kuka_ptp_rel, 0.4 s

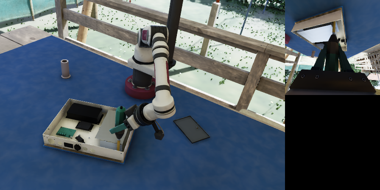R joints -37 59 57 -68 114 97, 425 161 141, -3 -67 -74, 100 -2 -2, 34. Camera 969 546 768, -71 -39 -58, -54 84 9

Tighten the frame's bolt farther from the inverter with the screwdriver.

PTP_REL {A1 -0.03, A2 0.11, A3 0.64, A4 0.51, A5 -0.90, A6 0.89}
GRIP(0.0)
